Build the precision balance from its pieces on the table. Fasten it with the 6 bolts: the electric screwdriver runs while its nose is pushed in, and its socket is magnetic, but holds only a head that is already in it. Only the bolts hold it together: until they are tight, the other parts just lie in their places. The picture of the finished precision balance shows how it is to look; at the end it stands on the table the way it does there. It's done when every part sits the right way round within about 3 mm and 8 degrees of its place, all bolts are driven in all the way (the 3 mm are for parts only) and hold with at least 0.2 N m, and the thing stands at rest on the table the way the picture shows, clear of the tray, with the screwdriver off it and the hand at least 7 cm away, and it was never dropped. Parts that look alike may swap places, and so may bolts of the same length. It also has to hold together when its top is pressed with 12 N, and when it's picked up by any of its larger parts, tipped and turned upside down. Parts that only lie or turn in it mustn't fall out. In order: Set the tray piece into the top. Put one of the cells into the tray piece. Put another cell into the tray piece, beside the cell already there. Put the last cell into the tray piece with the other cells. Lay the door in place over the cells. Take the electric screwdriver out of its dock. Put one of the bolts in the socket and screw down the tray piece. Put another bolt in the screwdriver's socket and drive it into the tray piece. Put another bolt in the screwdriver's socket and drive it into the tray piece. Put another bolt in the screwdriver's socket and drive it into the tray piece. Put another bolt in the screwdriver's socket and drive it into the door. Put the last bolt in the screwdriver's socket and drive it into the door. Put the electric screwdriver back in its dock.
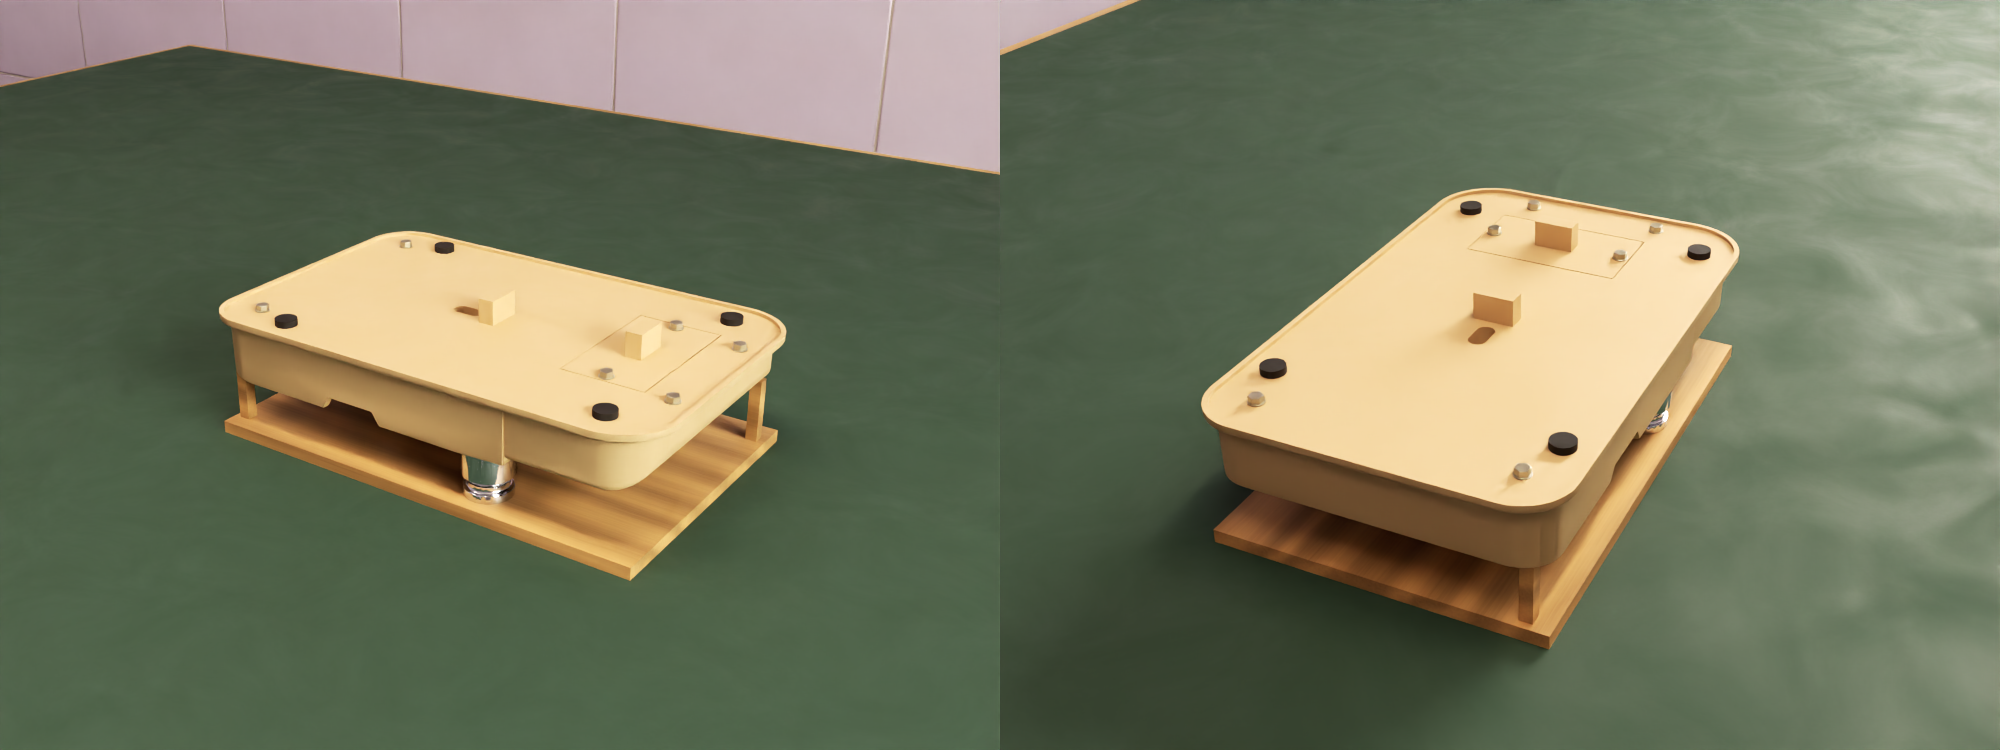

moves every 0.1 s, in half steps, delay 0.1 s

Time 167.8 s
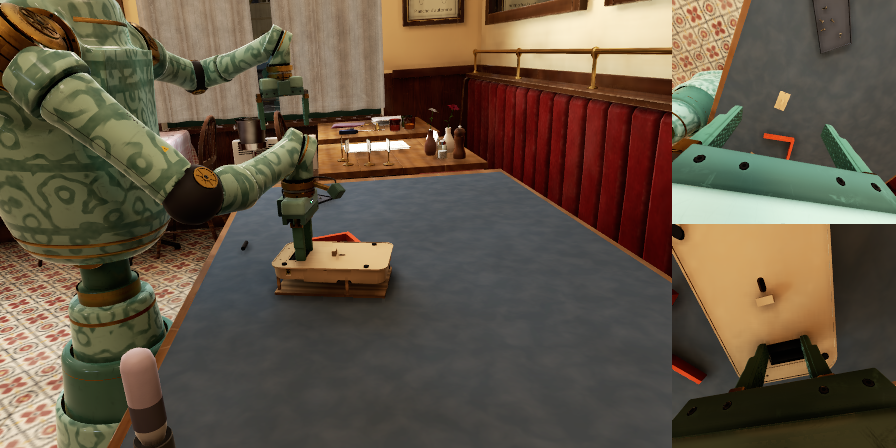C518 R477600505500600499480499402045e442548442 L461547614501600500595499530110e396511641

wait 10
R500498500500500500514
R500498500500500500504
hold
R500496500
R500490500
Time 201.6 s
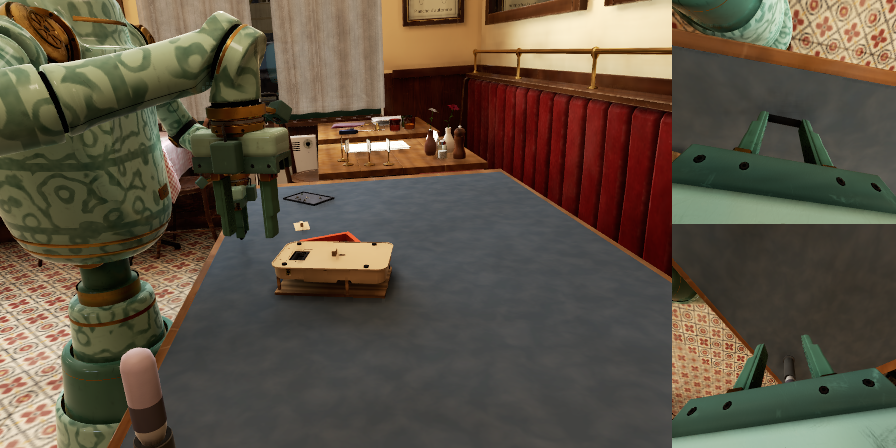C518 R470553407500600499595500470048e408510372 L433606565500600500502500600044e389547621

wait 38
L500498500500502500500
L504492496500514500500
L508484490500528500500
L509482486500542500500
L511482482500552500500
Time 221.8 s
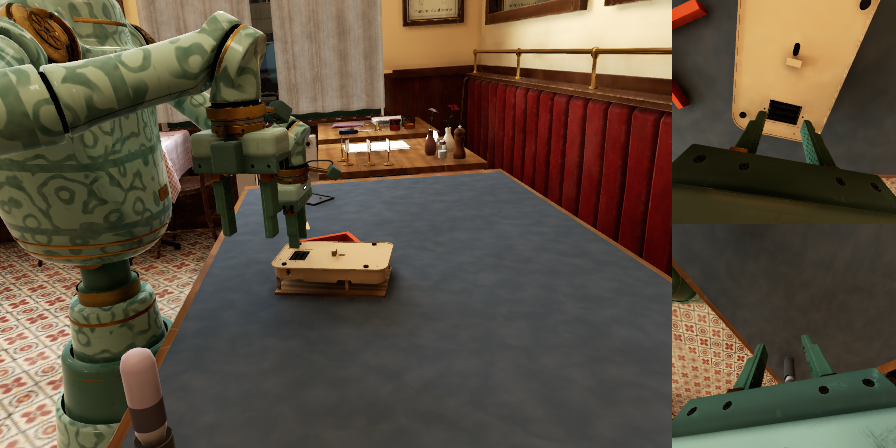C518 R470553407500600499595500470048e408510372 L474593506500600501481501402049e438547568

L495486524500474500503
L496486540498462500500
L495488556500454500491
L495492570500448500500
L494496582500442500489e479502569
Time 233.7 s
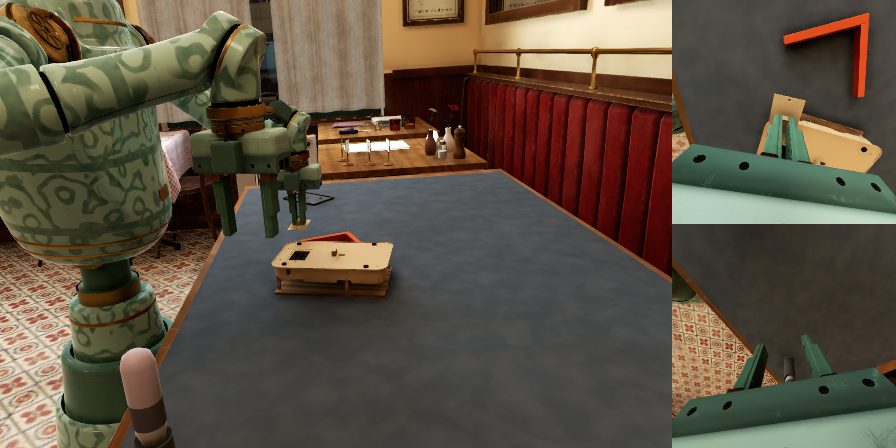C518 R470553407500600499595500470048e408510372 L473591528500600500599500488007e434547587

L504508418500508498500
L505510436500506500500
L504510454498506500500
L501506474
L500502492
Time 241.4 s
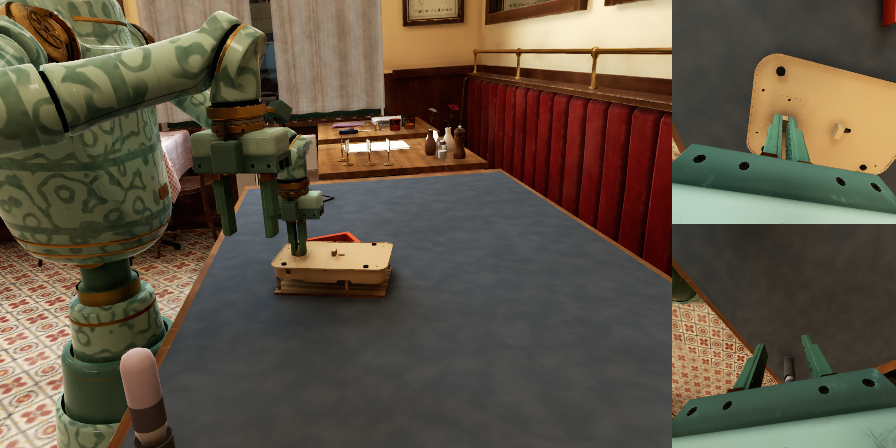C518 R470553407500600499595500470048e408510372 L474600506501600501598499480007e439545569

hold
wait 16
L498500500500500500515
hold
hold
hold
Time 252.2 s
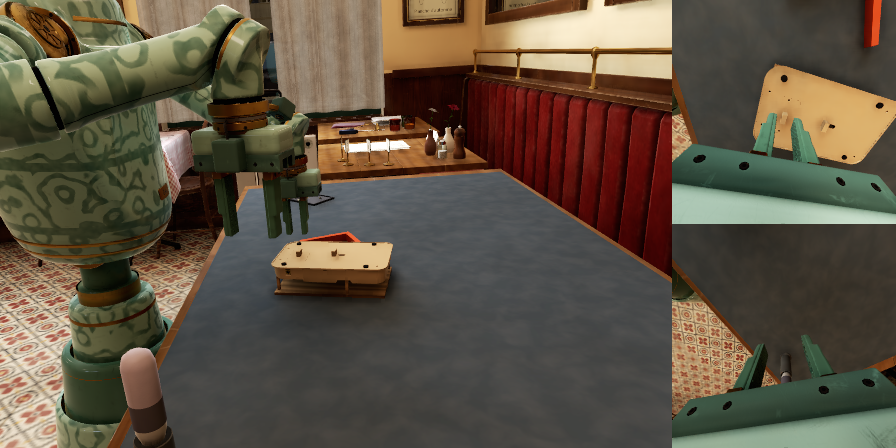C518 R472551402500600500595500470051e407508371 L474588511501600501599499489022e442541576

R526488407 L488452588500472500500
R519494399 L485452597500474502500e490468592
R503500394 L485450605502476502500
R487504389498500498505e476488491 L485452607502478502500
R473506387 L485458605500480502500
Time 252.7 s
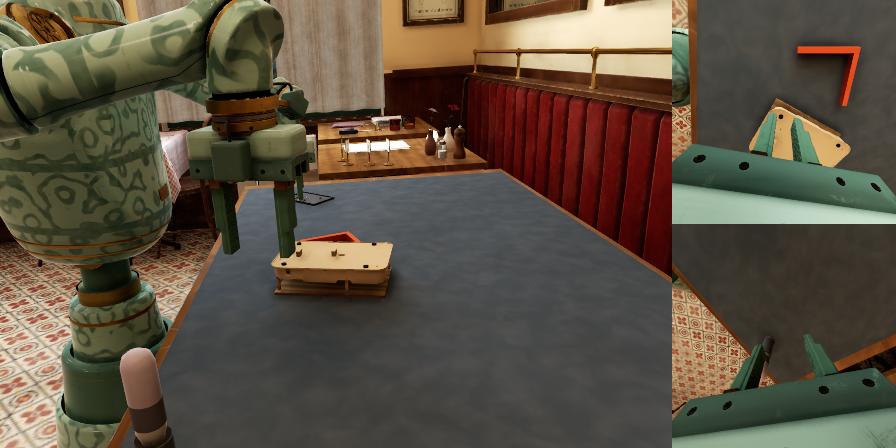C518 R477549379500600500596500470054e406506370 L471577532502600500599498511022e440533599

R461506388498502500500 L485462605500480502500
R453504398 L487458608502482502500e448458580
R446506405498500500500e472376495 L489458610502484502500
R442508409e482398503 L487462608500484502500e439458569
R434510413498500498506 L487466608500488502500
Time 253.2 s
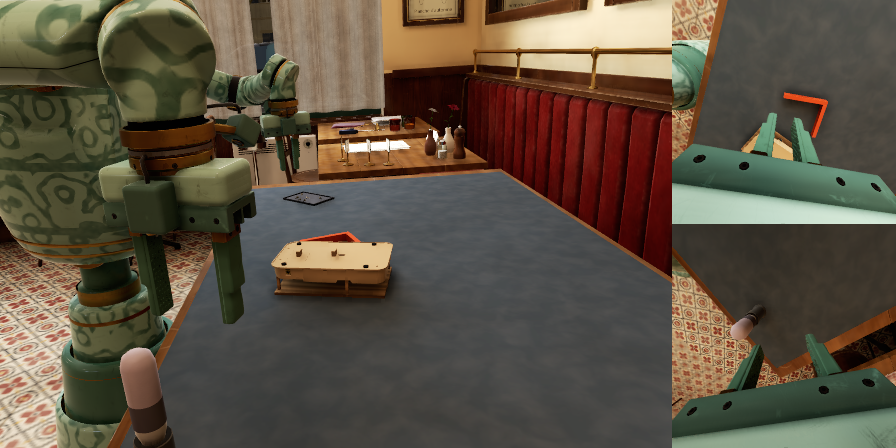C518 R467551348500600500595501470059e397488368 L467564563501600501595499531022e426521622

R437512425 L489466608500492502500
R447502437498500500497 L491460612502494500500
R454506456 L485470609
R467504470 L485474603500498500500
R487504487 L486484587
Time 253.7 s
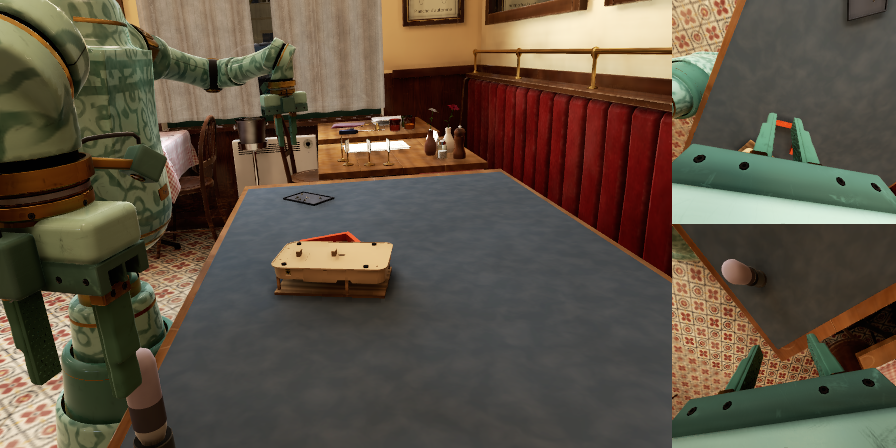C518 R451554329501600500595499470062e393479368 L464555593501600501593499538022e408509638

L489492572
L491498558
L492500540
hold
L500500504
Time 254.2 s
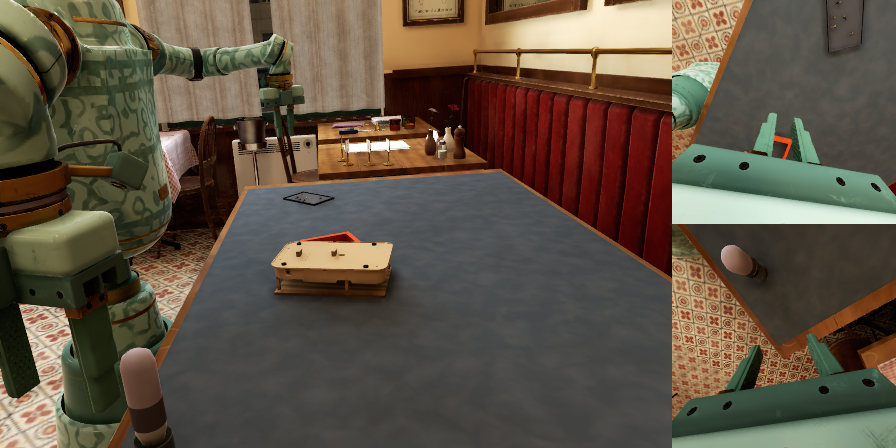C518 R450554328500600499595499470062e393479368 L461553611501600500592499538022e396502642

hold
hold
R498498500
B500504500
B500514500
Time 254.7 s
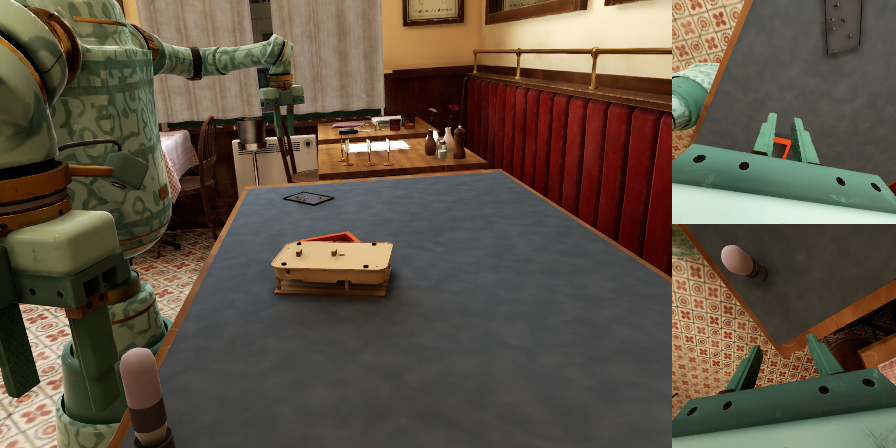C518 R450554328500600499595500470062e393478368 L461553611501600500592499538022e396502643

B500527500
B500537500
B500544500
B501546500
B501542500
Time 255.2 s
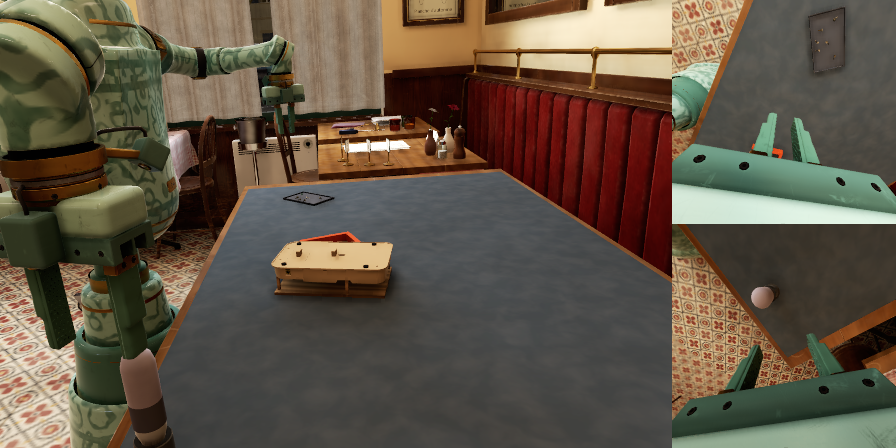C518 R449554346500600499595499470062e392478384 L460553630501600500592499538022e395502658

B500535500
B500524500
B500511500
hold
hold
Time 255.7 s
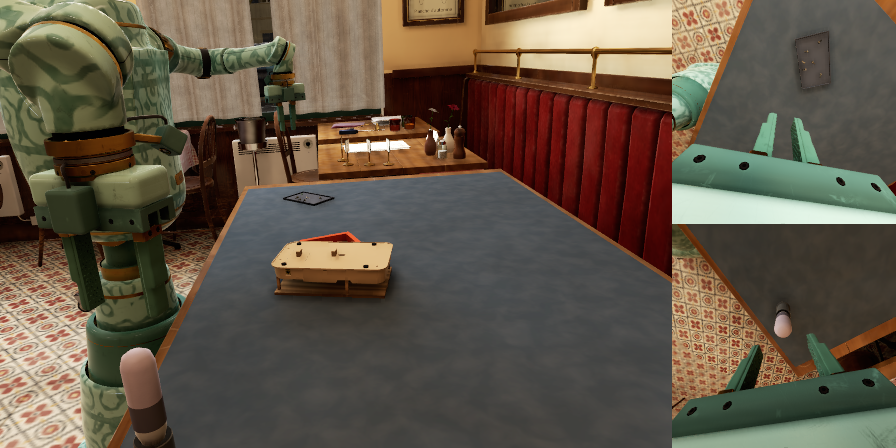C518 R448554359500600499595499470062e392478399 L460553643501600500592499538022e394502674

hold
hold
hold
hold
hold
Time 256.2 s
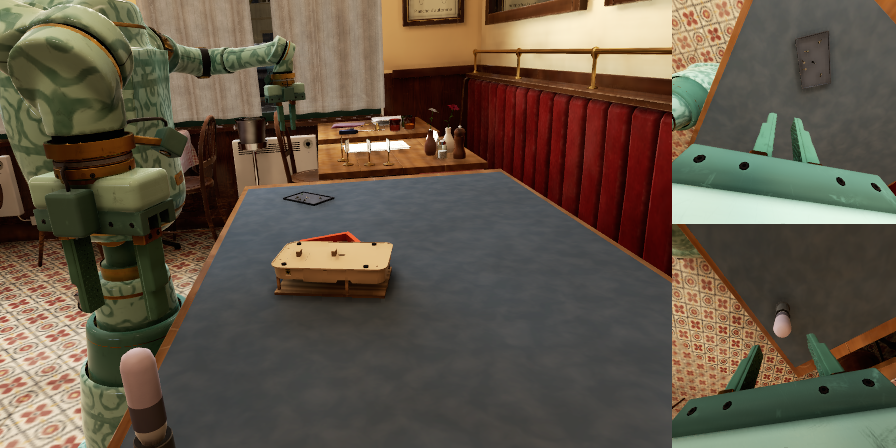C518 R448554359500600499595499470062e392478400 L460553642501600500592499538022e394502674

hold
hold
hold
hold
hold
hold
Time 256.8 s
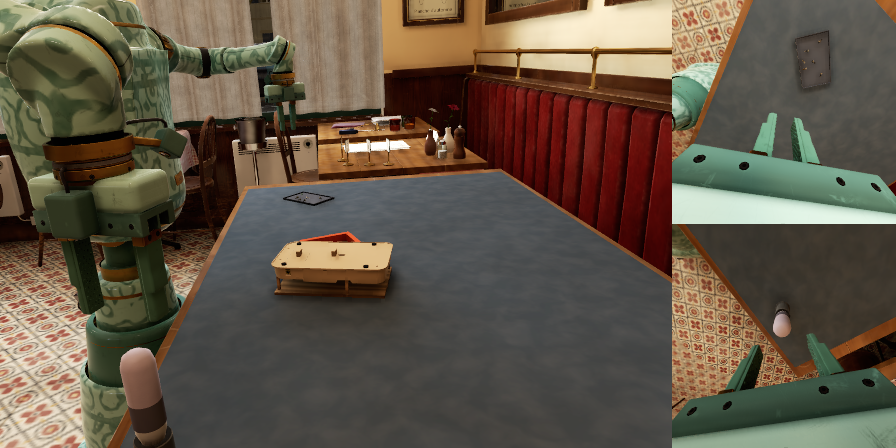C518 R448554359500600499595500470062e392478399 L460553642501600500592499538022e394502673

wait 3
R500502500
R498514502
R498528504
R500542504
R500554504502500500494
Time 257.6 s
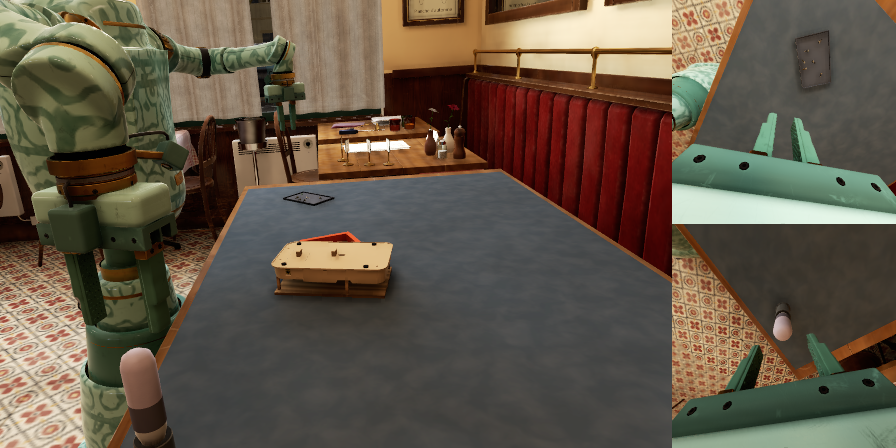C518 R448558359500600499595500470062e392480399 L460553642501600500592499538022e394502673

R500564504
R500570504500500500492
R498572502
R500572502500500500497
R502560500
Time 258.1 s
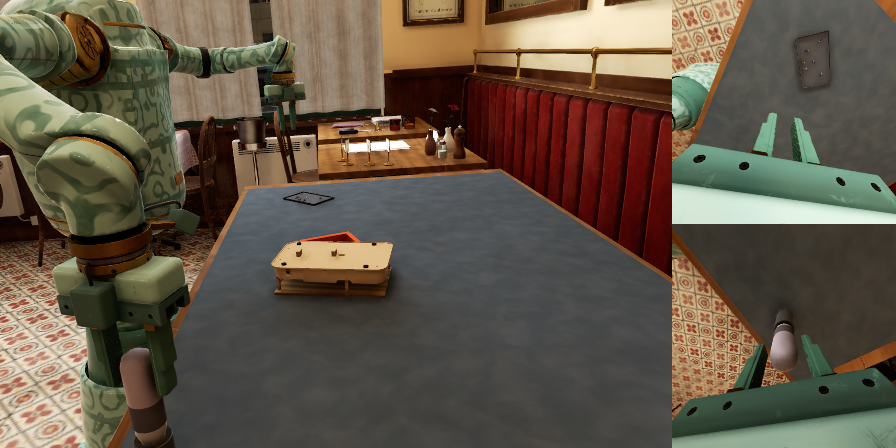C518 R448577360500600500595500470046e394490398 L460553642501600500592499538022e394502673

R502544500
R500522500
hold
R498500500
hold
hold
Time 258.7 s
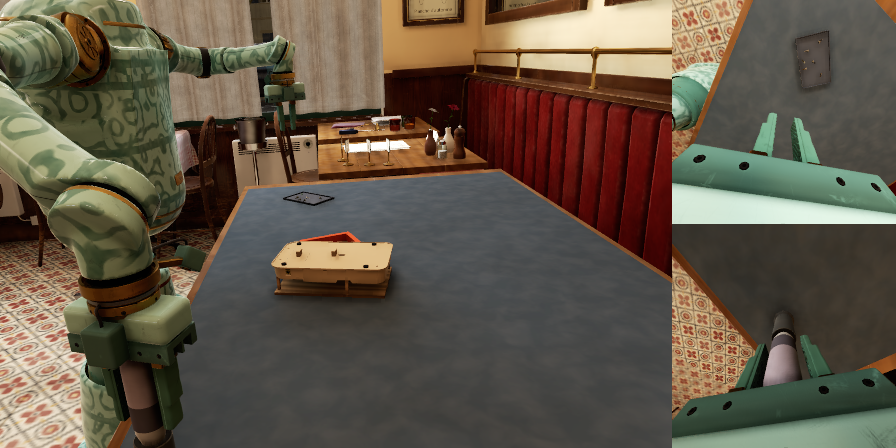C518 R448585360500600500595500470046e396498399 L460553642501600500592499538022e394502673

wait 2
R500500500
R498502502
R498504502
hold
R500502500
R500504500
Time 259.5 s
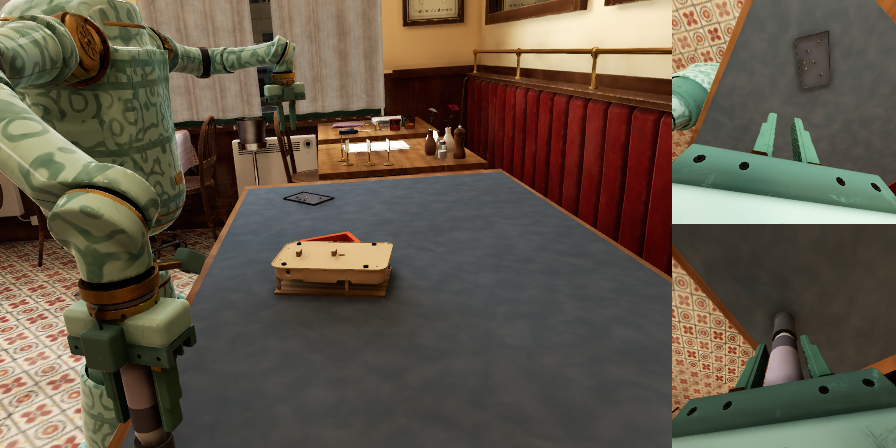C518 R448586360500600500595500470046e396498399 L460553642501600500592499538022e394502673

R500504500
R498504500
hold
R500500500
R500500500
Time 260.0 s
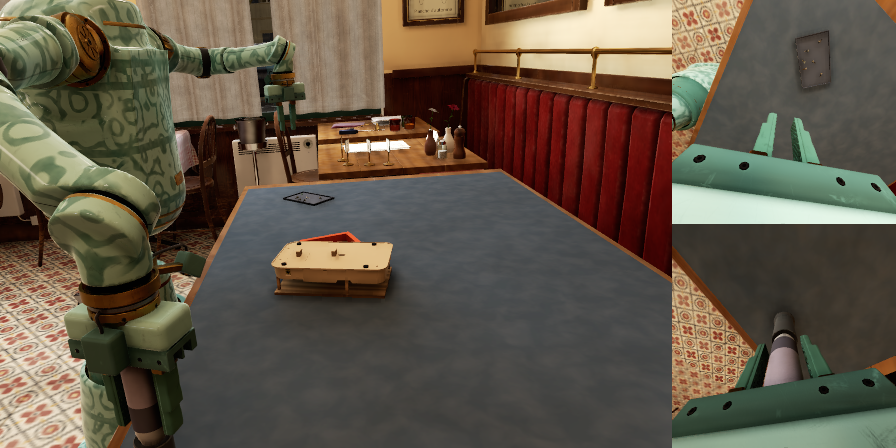C518 R448586360500600500595500470046e396499399 L460553642501600500592499538022e394502673

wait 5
R498500500500500500477
hold
hold
hold
R498500500500500500490
R498500500500500500490
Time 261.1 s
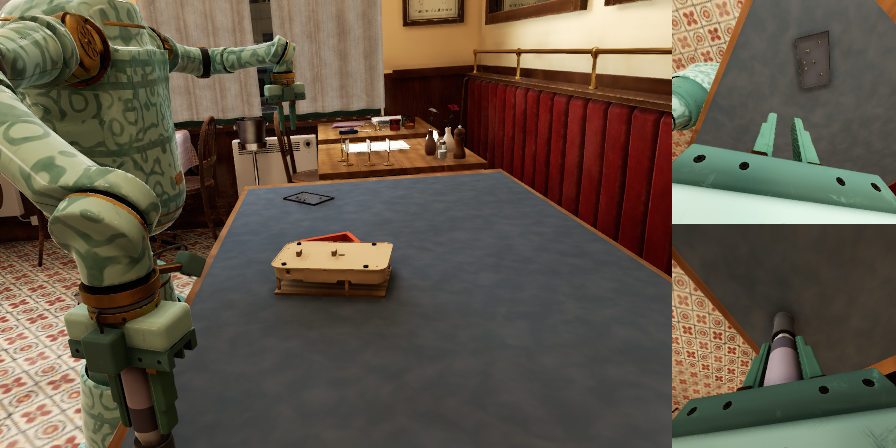C518 R448586360500600500595500470033e396499399 L460553642501600500592499538022e394502673

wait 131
R498496500 L500504504
R498486500 L505514514
R498470500 L509528526500498500503
R500452502 L510544535500494500500
R500438502 L510558539500488500494
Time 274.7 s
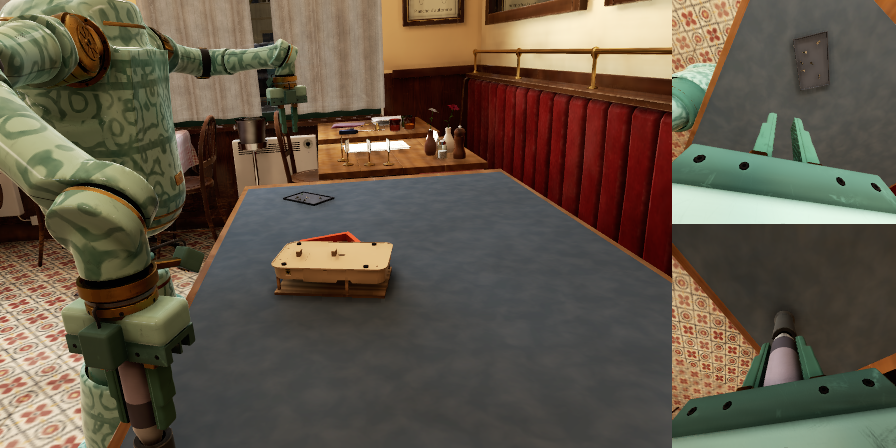C518 R448584360500600500595500470033e396497399 L461556645500600501592499539025e394503673

R500428502 L514572545500480500500
R498420500 L518582551500470498500
R498418500 L518588549500458498500
R502420504 L514588543500450498500
R509424512 L514588541502446498500
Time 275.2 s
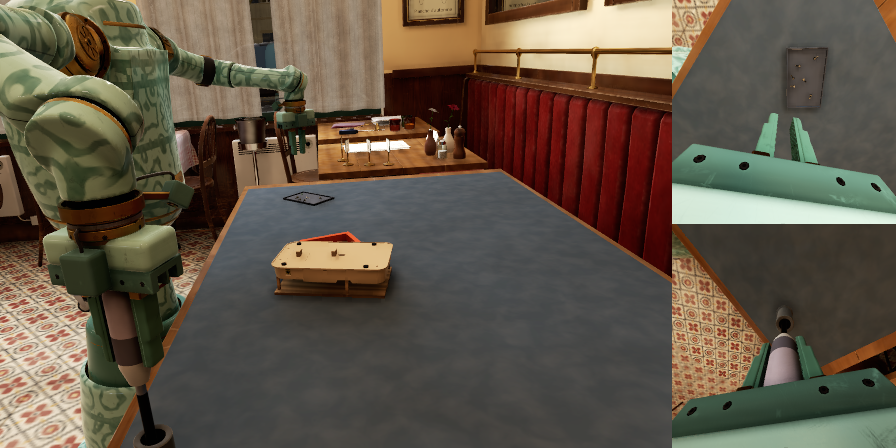C518 R448565360500600500595500470033e393483399 L465577657500600500581500559019e396509672

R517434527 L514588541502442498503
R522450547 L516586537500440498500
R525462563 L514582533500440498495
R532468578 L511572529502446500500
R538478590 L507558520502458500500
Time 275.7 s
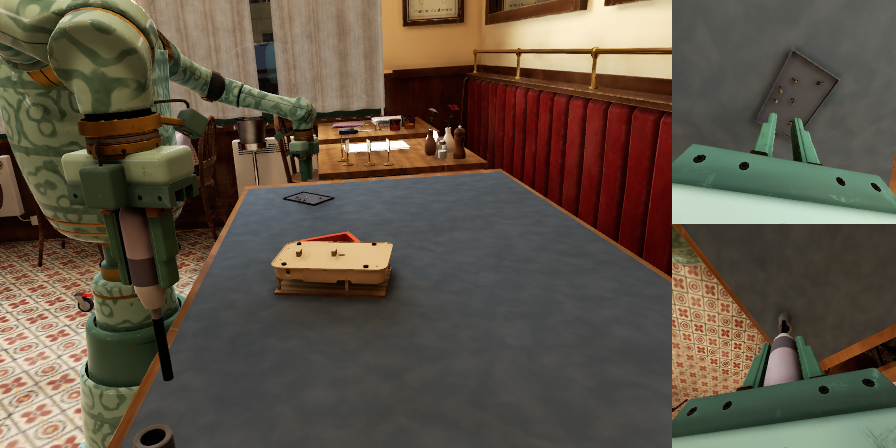C518 R453550370500600500595500470033e391473401 L469600667500600500539500592022e401521667

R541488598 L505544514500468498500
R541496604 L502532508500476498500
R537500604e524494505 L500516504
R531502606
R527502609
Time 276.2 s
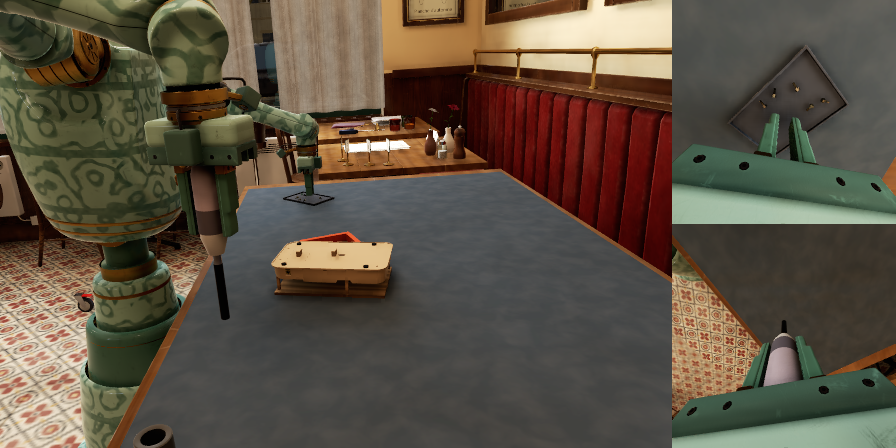C518 R463547396500600500595500470033e395469402 L470611671500600500513500599016e405527663

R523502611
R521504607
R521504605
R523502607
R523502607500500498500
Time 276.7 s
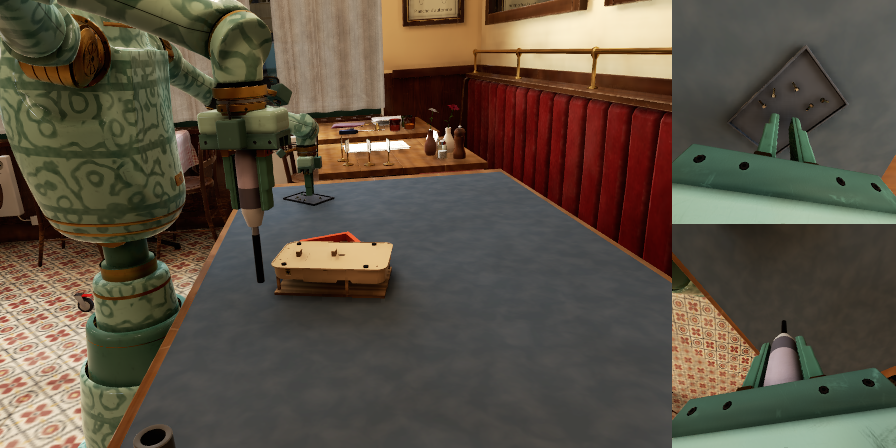C518 R469549425500600499595500470033e406465406 L470611671500600500514500599016e404527663

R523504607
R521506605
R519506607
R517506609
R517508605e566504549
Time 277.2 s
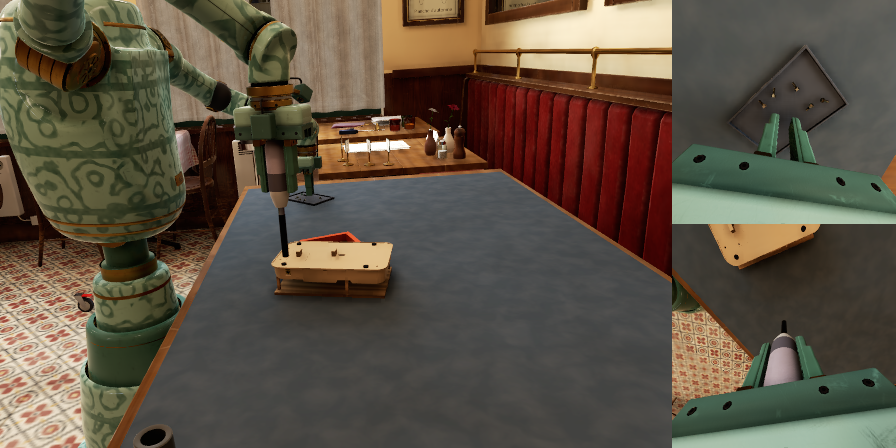C518 R475551454500600499595500470033e426456420 L470611671500600500514500599016e404527663

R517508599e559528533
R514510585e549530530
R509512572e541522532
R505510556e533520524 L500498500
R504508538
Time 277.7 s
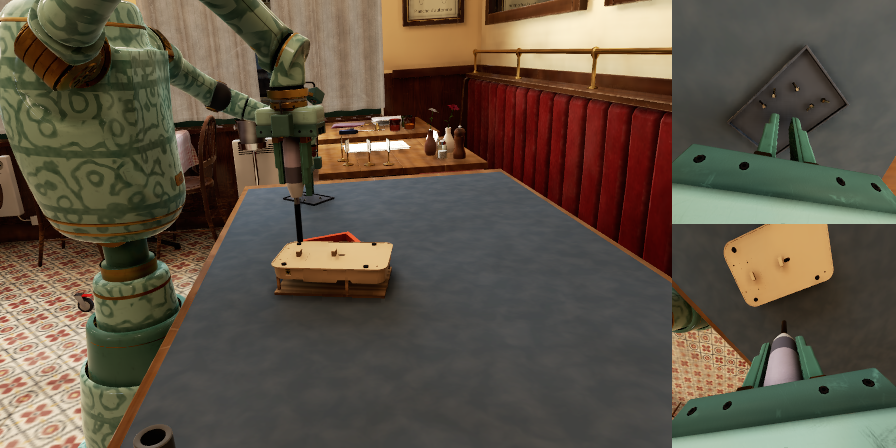C518 R479554478500600499595500470033e441460432 L470611671500600500514500599016e404527663

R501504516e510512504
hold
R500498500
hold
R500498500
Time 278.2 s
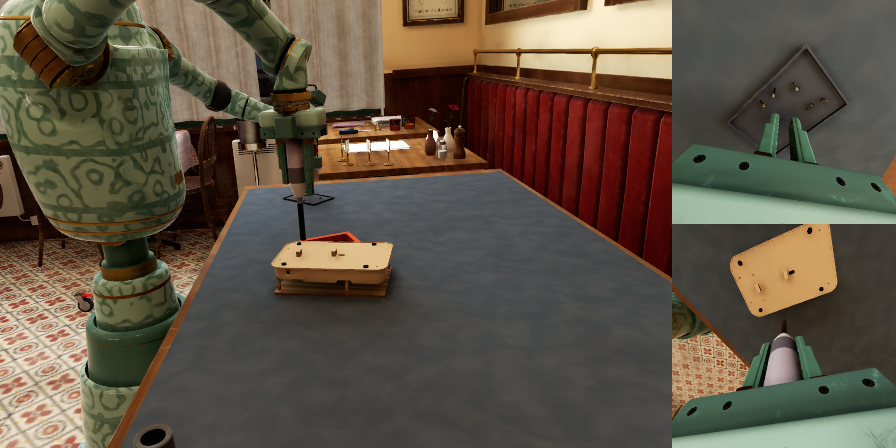C518 R479556484500600499595499470033e444462433 L470611671500600500514500599016e405527663

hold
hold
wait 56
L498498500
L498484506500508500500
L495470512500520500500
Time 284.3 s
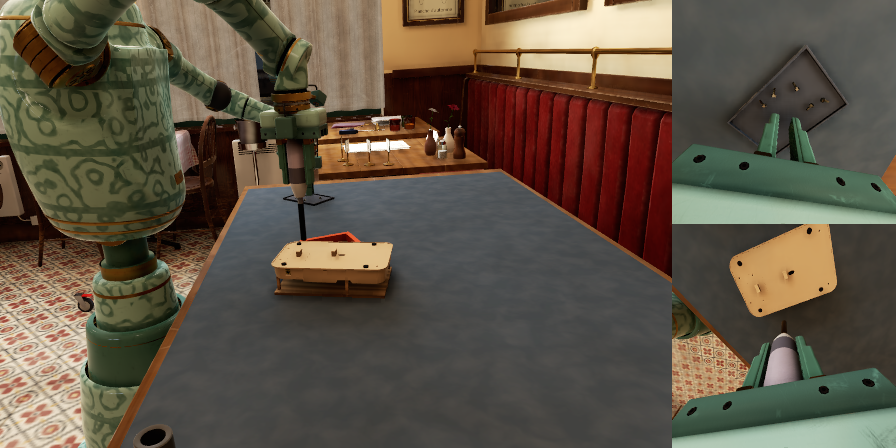C518 R480556484500600499595499470033e444462433 L470611671500600500514500599016e405526663

L493470516500530500500
L489482518500536500500
L489496522500538500500
L491506522500536500500
L493518518500528500500
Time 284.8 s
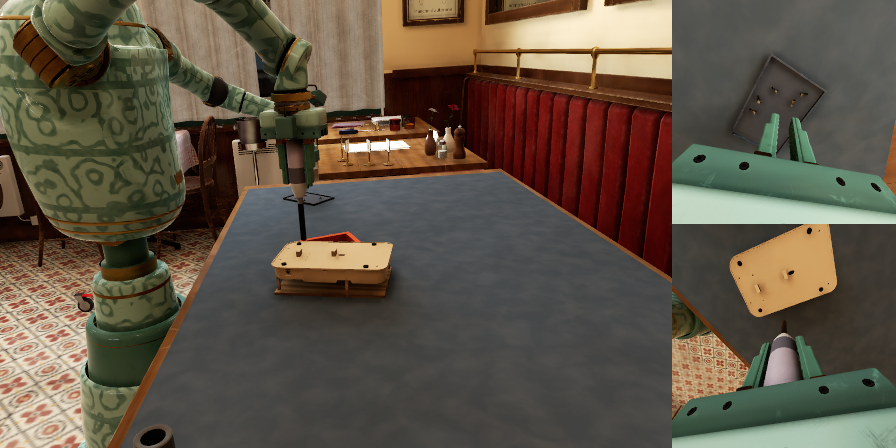C518 R480556484500600499595499470033e444462433 L468606675500600500540500591016e402523665

L493526512500518500500
L494520506500510500500
L496506502
hold
hold
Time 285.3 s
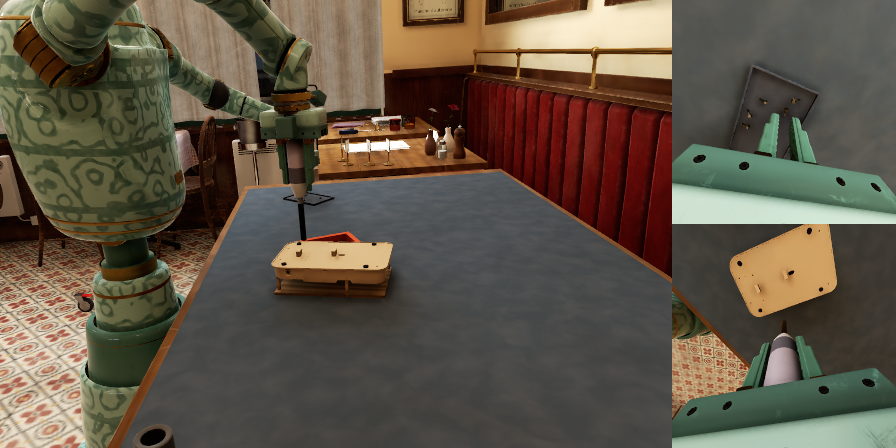C518 R480556484500600499595499470033e444462433 L467610678500600500554500584016e403525664

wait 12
L500500500500498498493
L500504500500496498500
L500506500500494500500
L500508500500494500500
L500510500500494500500
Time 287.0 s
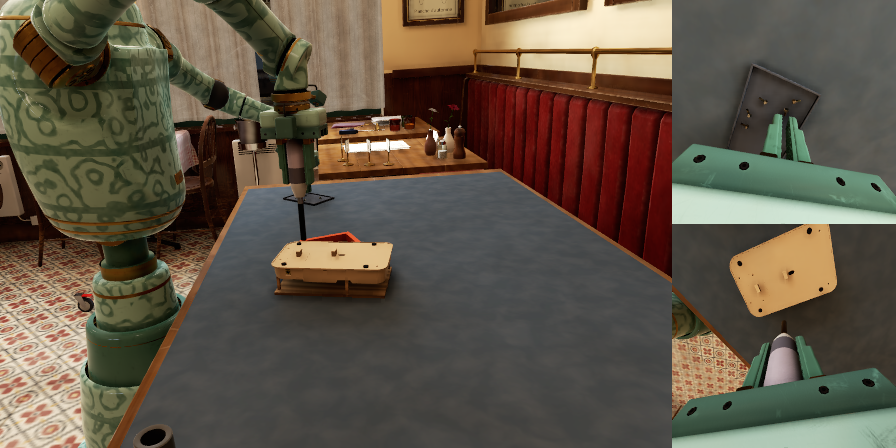C518 R480556484500600499595499470033e444462433 L467611678501600500552500585008e403526664

L500510500
L500508500
L500508500
L500506500
L500504500
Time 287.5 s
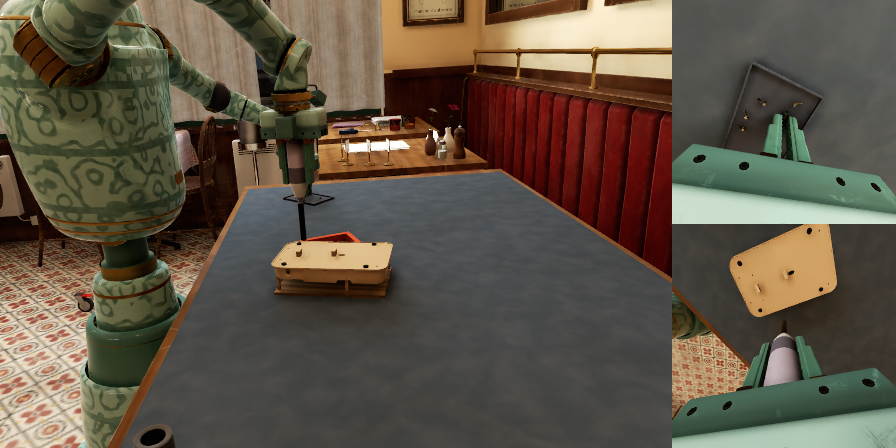C518 R480556484500600499595499470033e444462433 L467614678500600500550500587008e404527663

L500504500
hold
L500500500
hold
hold
hold
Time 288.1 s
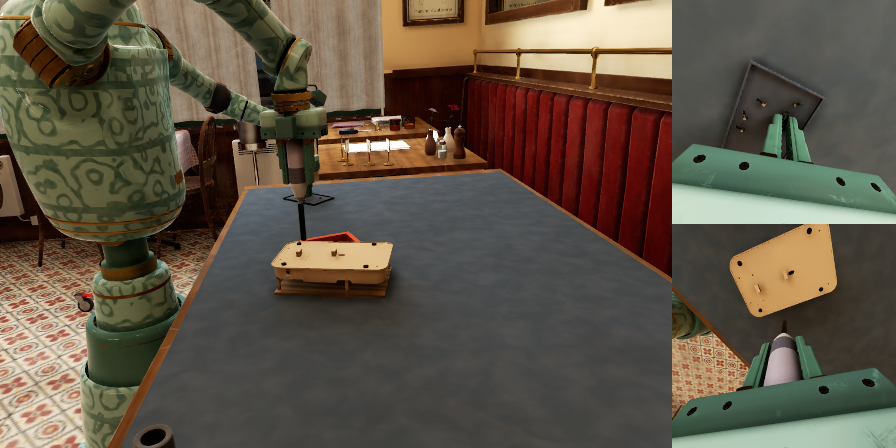C518 R480556484500600499595499470033e444462433 L468615678500600500550500587008e404528662

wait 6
L498500500500500500492
hold
L498500502
hold
L500496500
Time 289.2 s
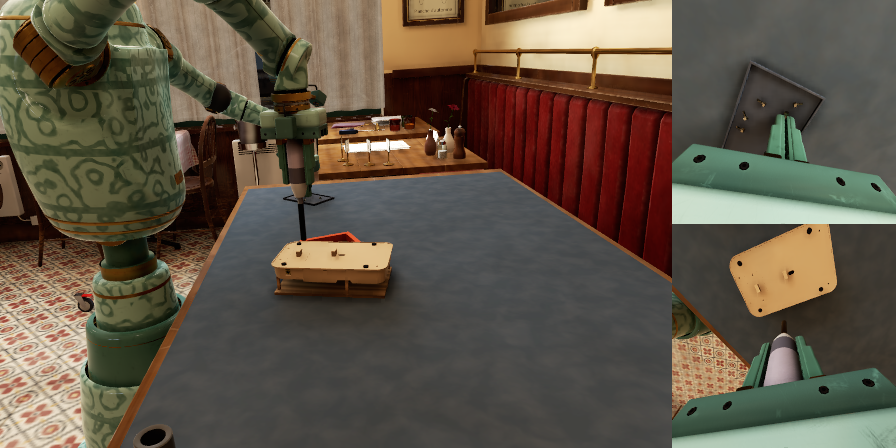C518 R480556484500600499595499470033e444462433 L468615678500600500550500587002e404528662

L500492500
L500486500
L500482498
L500480498
L500482502
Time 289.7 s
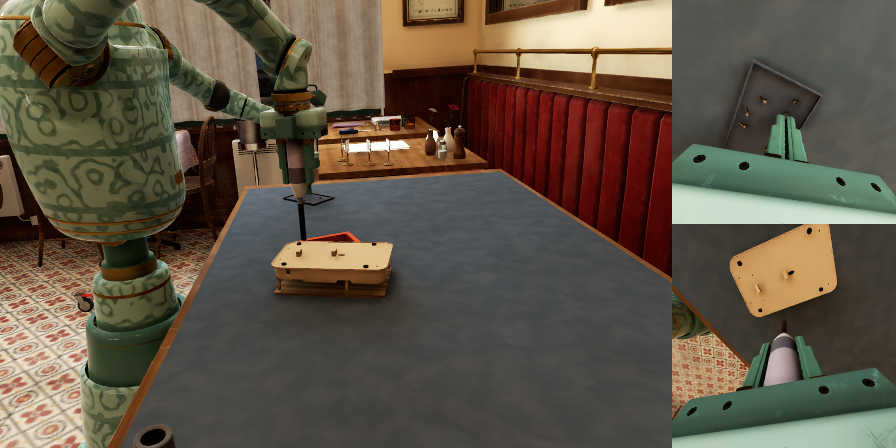C518 R480556484500600499595499470033e444462433 L468612678500600500550500587002e403526663

L500486500
hold
L498498500
hold
hold
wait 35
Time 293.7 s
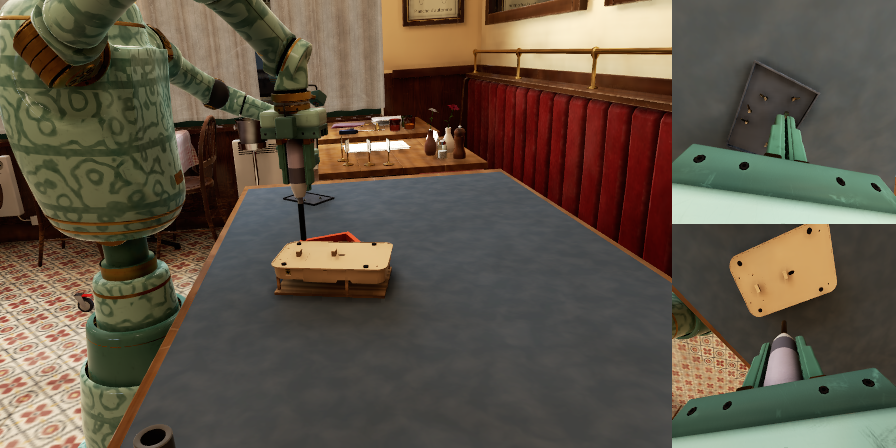C518 R480556484500600499595499470033e444462433 L468609678500600500550500587002e403525664

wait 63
R500494494
R501490482500502500500
R504484466500506500500
R504478450500508500500
R503472434500508500500
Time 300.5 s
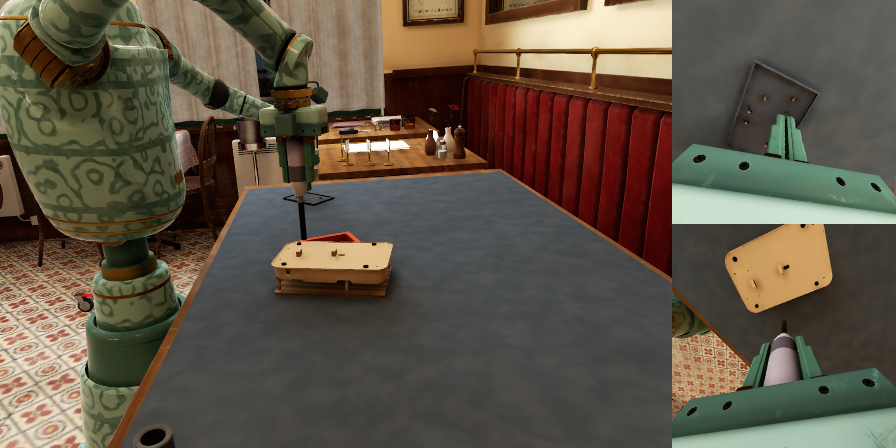C518 R480554478500600500594499467033e442462431 L468609678500600500550500587002e403525664

R500468420500510500500e448506446
R494464408498514500500
R487462395498516500500
R475462387500516500500
R463468386500516502500e407538436
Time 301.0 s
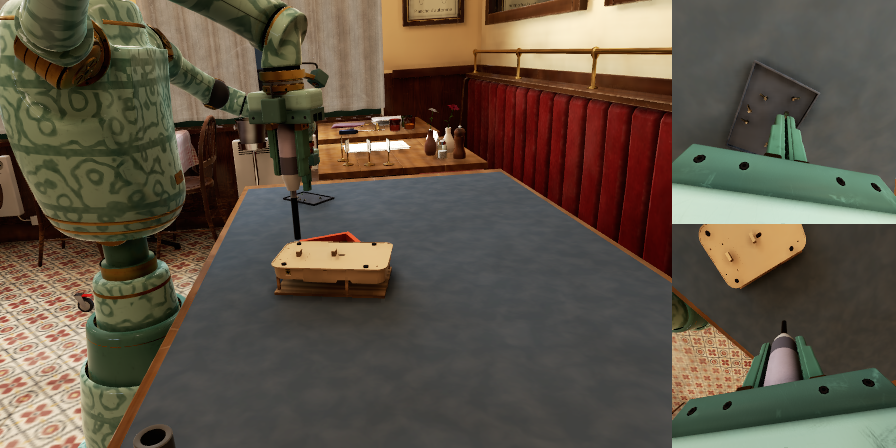C518 R479545454501600500590499456033e426463416 L468609678500600500550500587002e403525664

R455478394498514502500
R450490410498512502500
R451500430
R454510448
R462516464
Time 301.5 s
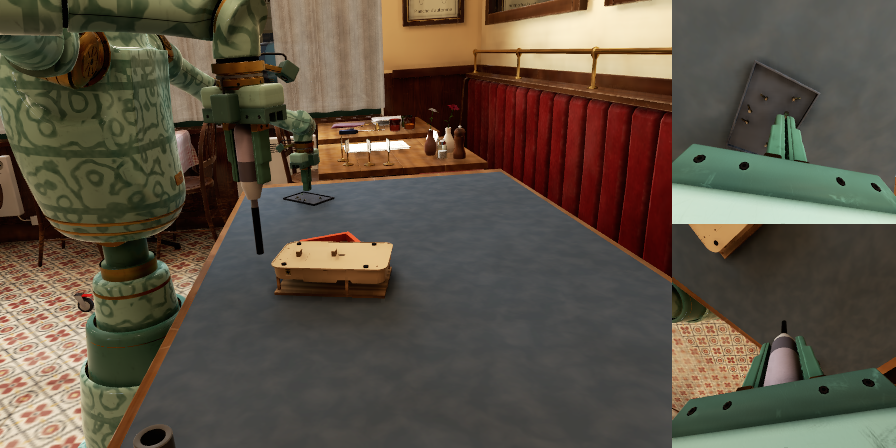C518 R467542430500600501585500448033e402479401 L468609678500600500550500587002e403525665

R469520481498496502500
R472522491498494502500e482616509
R480524499498490500500e489602516
R488524507500488500500e492528504
R493522514500488502500e492470492
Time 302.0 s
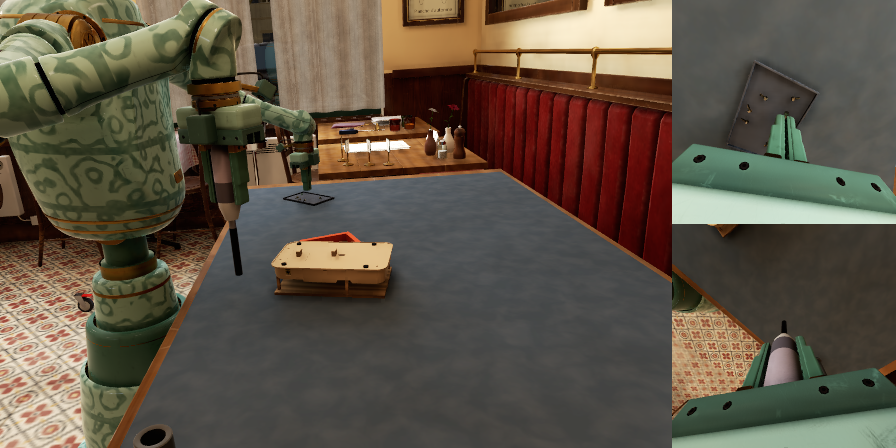C518 R460548426500600500588500453033e394509401 L468609678500600500550500587002e403525664

R499518520500486500500
R503516522500484498500e510522504
R505514524500484500500e518548511
R509512526500484500500e521544515
R511508527500484500500e523538515
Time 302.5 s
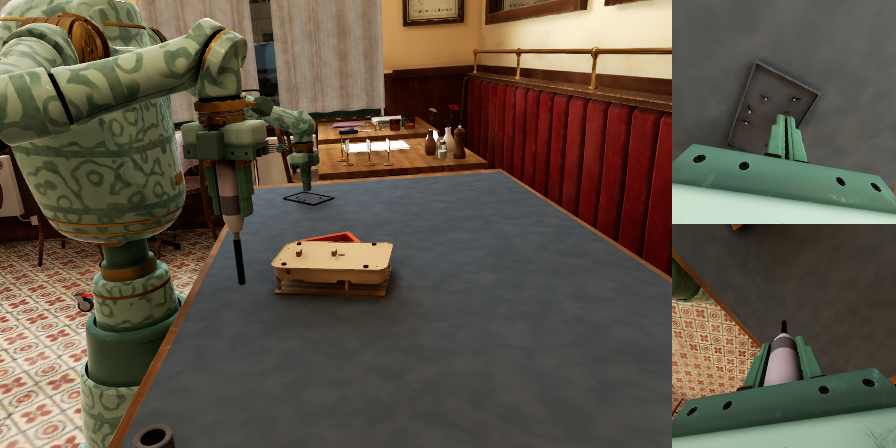C518 R460553432500600500594500466033e396511401 L468609678500600500550500587002e403525665

R511506527500486500500
R511504525500488498500e521526513
R509502518500490498500
R505500514500492500500
R504498508
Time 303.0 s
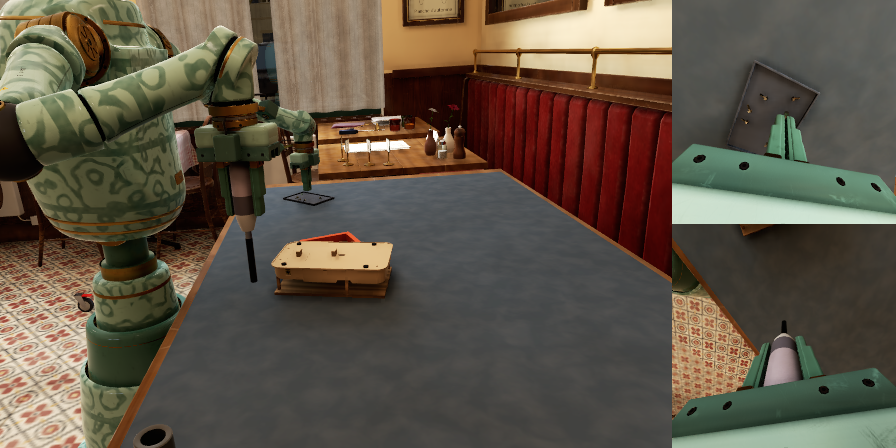C518 R463555438500600500597500477033e401519404 L468609678500600500550500587002e403525664

hold
hold
hold
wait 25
R500496504500498500500 L500498498500498500500
R503488518502496500500 L501490486498486500500
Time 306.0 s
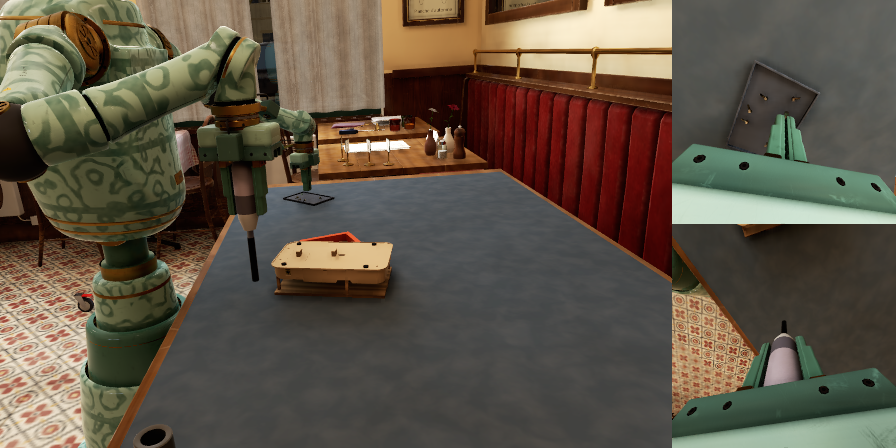C518 R464555439500600500598500478033e402519405 L468609678500600500549500587002e403525664

R506480534504492500500e524502507 L501480470496472500500
R510474553506488498500 L504478452490460502500
R513474571508486498500 L507480434486454503500
R516476589512486499500 L510480414480448507500
R517478599514484499500 L511478400476444509500
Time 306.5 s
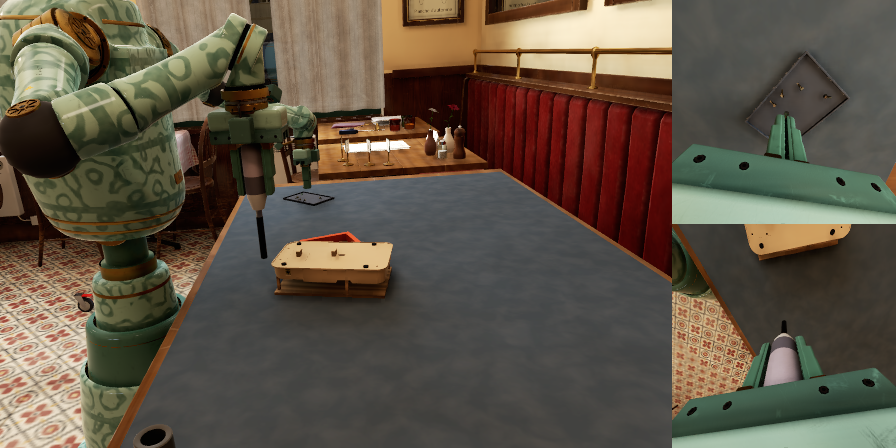C518 R466550452500600505599501488033e410519407 L469605665500600493519507598002e402523665

R517484605514486499500 L513480390474444509500
R519488605516488499500 L515482387471448511500
R521488607516486499500 L514482383469452513500
R523490605516488497500 L510482382469454515500
R521496607516488497500e555536571 L508482382467458516500
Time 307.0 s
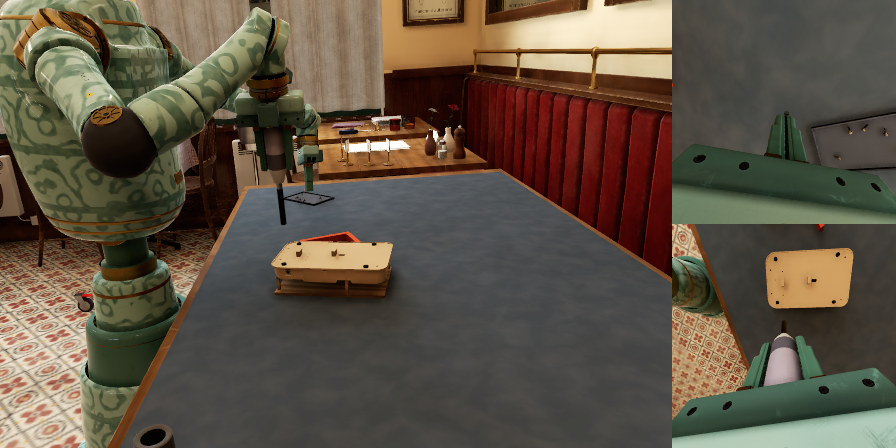C518 R472547481499599517600500501033e429523419 L473600636499595468469530590002e404525664

R521504609516488497500 L506482382467460518500
R521510607514488497500 L511486384469462521500
R519514605514488497500e534546588 L515486385469462523500
R517516603512488495500 L517486385471464525500
R515520597510488494500 L515486387473466525500
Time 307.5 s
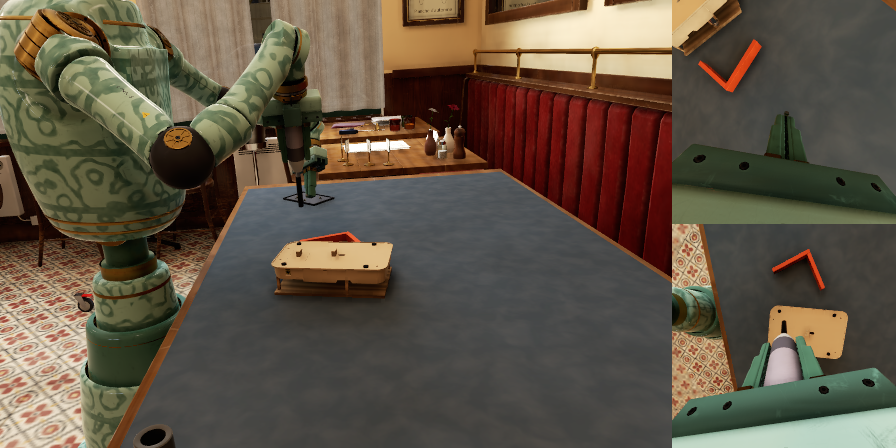C518 R477550509499596529599497513033e441533440 L476596604499581442432542560002e409531658

R514524585508490496500e506538582 L514486383473466527500
R511524573506492496500 L512486380473466529500
R507520556504496496500 L510486382474466533500
R504516540504498498500 L509488388476468537500
R501510520 L509492390480468537500
